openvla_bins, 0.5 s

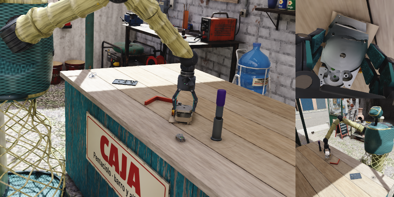R 172 38 1818, -6 95 30, -99 -10 12, 77. Base. Camera 643, 6 -95 -30

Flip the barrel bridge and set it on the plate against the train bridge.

128 132 125 124 129 129 145 128 128 128
